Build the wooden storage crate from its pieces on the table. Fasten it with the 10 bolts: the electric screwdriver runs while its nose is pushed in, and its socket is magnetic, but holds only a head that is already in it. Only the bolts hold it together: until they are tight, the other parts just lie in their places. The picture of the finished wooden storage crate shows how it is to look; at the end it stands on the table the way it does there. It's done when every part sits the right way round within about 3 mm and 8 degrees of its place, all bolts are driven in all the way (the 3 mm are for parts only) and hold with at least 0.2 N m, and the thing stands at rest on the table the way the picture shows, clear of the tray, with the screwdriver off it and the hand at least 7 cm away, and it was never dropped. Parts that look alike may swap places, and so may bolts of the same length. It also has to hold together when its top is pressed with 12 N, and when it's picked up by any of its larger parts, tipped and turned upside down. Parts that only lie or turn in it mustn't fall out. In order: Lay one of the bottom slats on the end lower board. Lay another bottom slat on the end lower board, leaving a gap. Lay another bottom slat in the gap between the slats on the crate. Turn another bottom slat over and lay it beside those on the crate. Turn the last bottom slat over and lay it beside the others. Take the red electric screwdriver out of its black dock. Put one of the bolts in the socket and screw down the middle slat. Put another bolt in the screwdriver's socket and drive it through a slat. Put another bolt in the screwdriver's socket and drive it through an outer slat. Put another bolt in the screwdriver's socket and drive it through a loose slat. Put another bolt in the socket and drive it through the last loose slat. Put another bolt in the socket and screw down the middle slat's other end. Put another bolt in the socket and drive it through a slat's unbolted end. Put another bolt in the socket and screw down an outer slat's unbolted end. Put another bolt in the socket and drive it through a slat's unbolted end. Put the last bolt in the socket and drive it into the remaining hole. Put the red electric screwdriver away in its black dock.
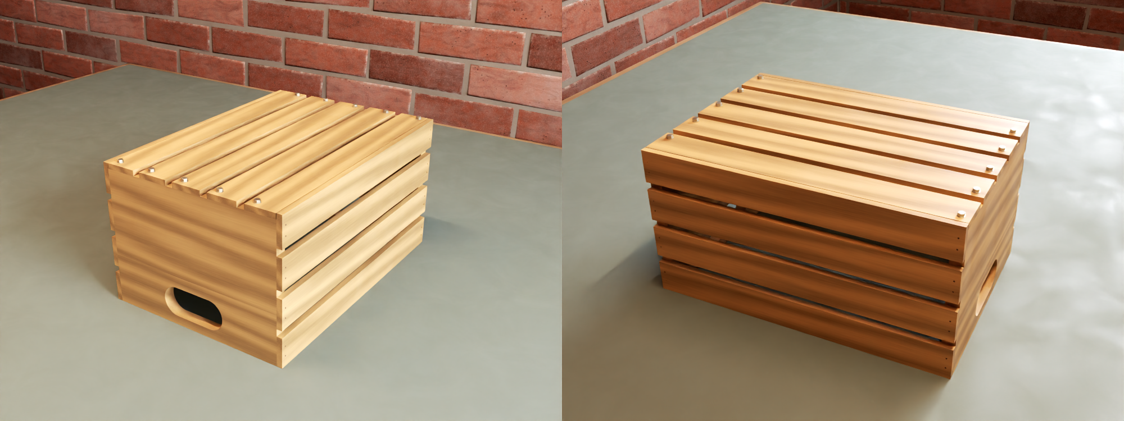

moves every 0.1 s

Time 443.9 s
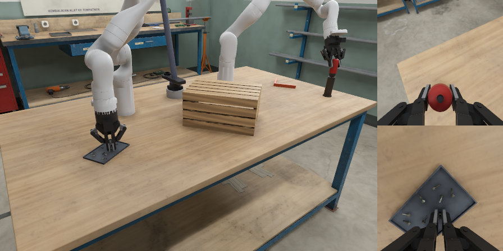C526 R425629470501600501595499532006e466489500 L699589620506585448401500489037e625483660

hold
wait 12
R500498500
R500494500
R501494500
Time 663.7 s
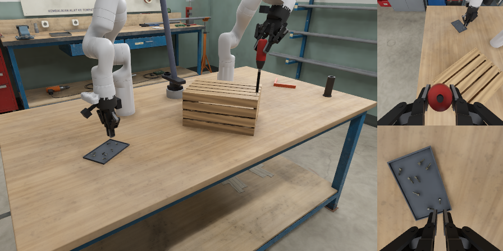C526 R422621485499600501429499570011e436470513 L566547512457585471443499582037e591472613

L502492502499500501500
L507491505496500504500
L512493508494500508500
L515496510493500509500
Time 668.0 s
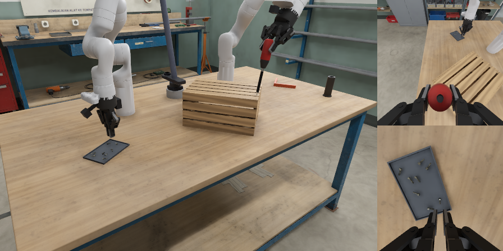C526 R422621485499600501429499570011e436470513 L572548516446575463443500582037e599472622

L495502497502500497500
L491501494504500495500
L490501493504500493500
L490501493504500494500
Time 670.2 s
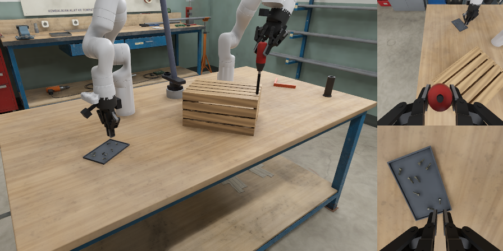C526 R422621485499600501429499570011e436470513 L566550512457585471443500582037e591472613

L499506500
hold
L500506500
L500506500
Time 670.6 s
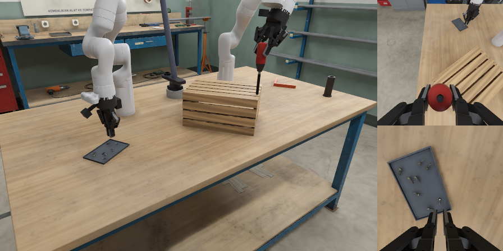C526 R422621485499600501429499570011e436470513 L566550512457585471443500582037e591472613

L500507500
hold
hold
L500507501
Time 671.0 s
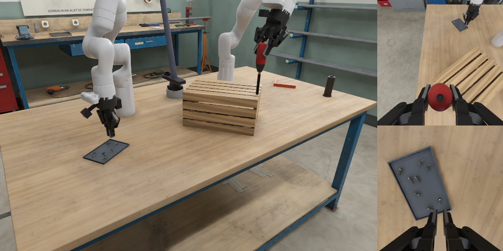C526 R422621485499600501429499570011e436470513 L566550512457585470443500582037e591472613

hold
L500507500
L500508500
hold
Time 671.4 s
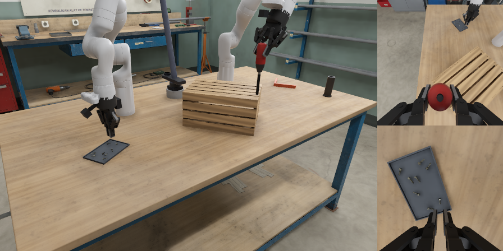C526 R422621485499600501429499570011e436470513 L565551512457585470443500582037e591472613

hold
L501508501
hold
hold
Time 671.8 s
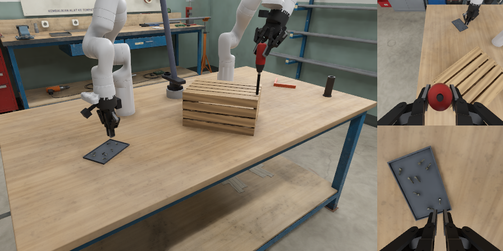C526 R422621485499600501429499570011e436470513 L565551512457585470443500582037e591472613

hold
L501508501
L500509501
hold
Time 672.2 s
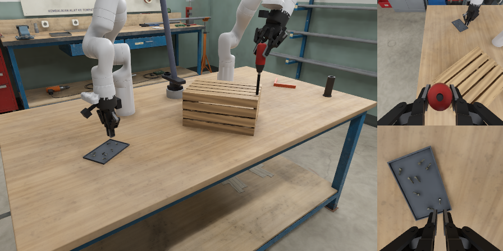C526 R422621485499600501429499570011e436470513 L565551512456585470443500582037e591472613

hold
hold
L501509501
L502509501
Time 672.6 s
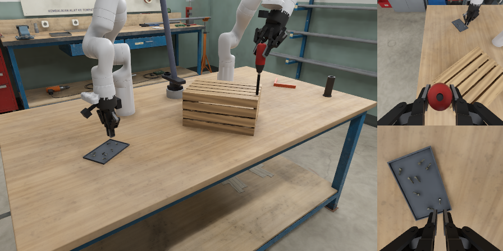C526 R422621485499600501429499570011e436470513 L565551512457585470443500582037e591472613

hold
hold
hold
hold
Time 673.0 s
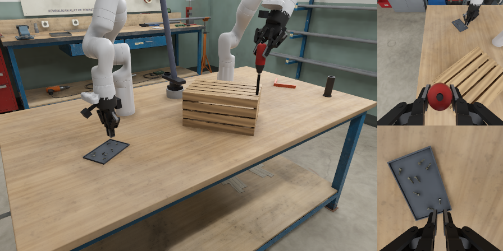C526 R422621485499600501429499570011e436470513 L565551511456585470443500582037e591472613

hold
hold
hold
L501509502
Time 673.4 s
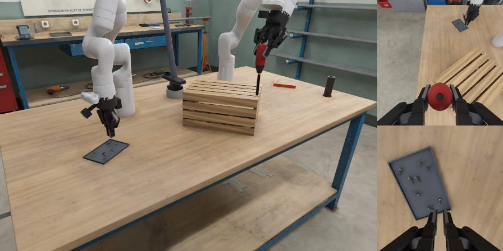C526 R422621485499600501429499570011e436470513 L565551511456585470443500582037e591472613

hold
hold
hold
hold
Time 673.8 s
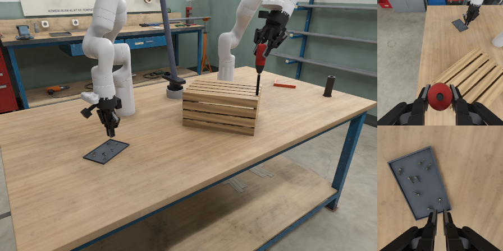C526 R422621485499600501429499570011e436470513 L565551512456585469443500582037e591472613

hold
hold
hold
hold
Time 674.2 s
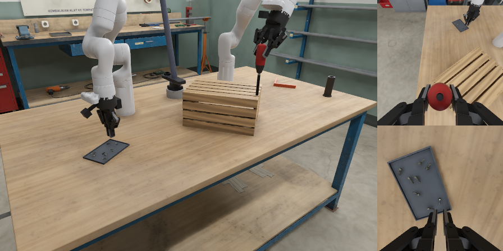C526 R422621485499600501429499570011e436470513 L565551512456585469443500582037e591472614

hold
hold
hold
hold
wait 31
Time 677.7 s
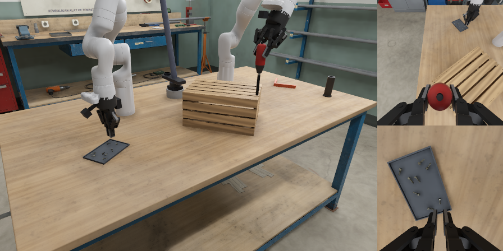C526 R422621485499600501429499570011e436470513 L565551512456585469443500582037e591472613

hold
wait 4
R500500500499500500503
R500501500499500500503
R500504500500500500503
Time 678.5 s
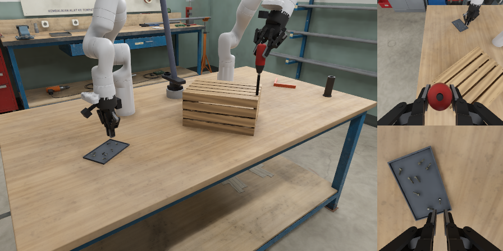C526 R422622485499600500429500570014e436470513 L565551512456585469443500582037e591472613

R499506499500500500495
R499506499
R499506500
R499506500
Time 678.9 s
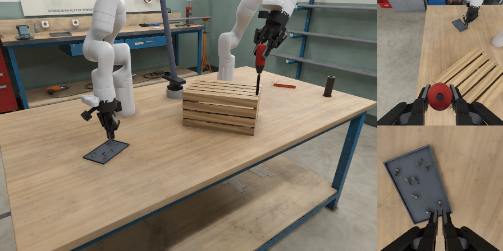C526 R421624484499600500429499570008e435471510 L565551512456585469443500582037e591472613

R500506499
R500505499
R499505499
R499505499
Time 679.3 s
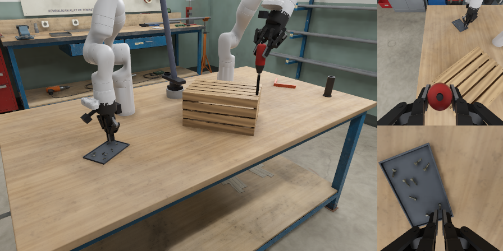C526 R421627484499600500429499570008e434473507 L565551512456585469443500582037e591472613

R500505499
R501505500
R501505500
R500505500
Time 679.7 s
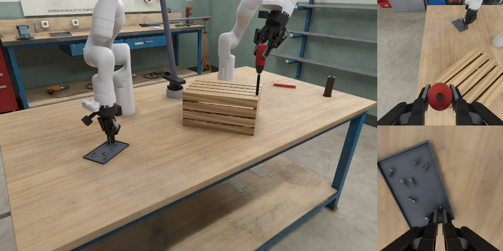C526 R421628484499600500429500570007e434474505 L565551512456585469443500582037e591472613

R500500500
hold
hold
hold
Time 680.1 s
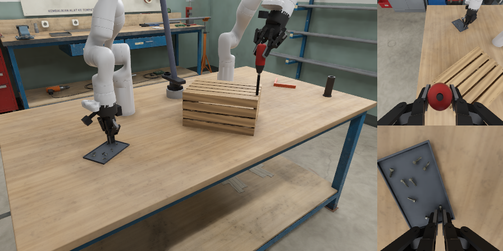C526 R421628484499600500429500570008e433474505 L565551512456585469443500582037e591472613

hold
hold
hold
hold
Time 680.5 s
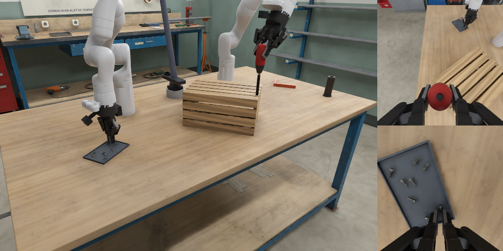C526 R421628484499600500429500570008e433474505 L565551512456585469443500582037e591472613

hold
hold
hold
R500497500
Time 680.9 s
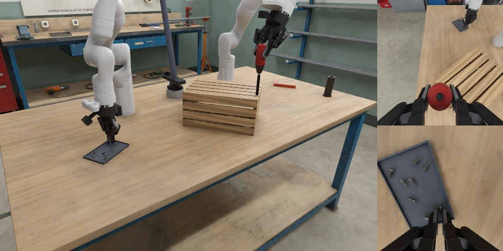C526 R421628484499600500429500570008e433474505 L565551512456585469443500582037e591472613

R500492500500500500504
R500488500
R500487501
R501488502
